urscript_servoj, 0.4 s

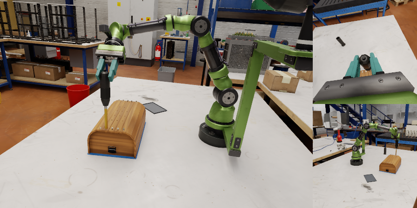R joints -13 24 -4 78 26 94 54, 439 255 313, -7 78 -62, 100 9 0, 31. Camera 163 890 493, 14 -92 -37, -98 -18 7
servoj([-0.2325, 0.4224, -0.0688, 1.3654, 0.4606, 1.6461, 0.9469])
rq_move(171)

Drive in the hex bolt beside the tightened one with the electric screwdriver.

servoj([-0.2320, 0.4288, -0.0682, 1.3683, 0.4638, 1.6408, 0.9435])
rq_move(255)
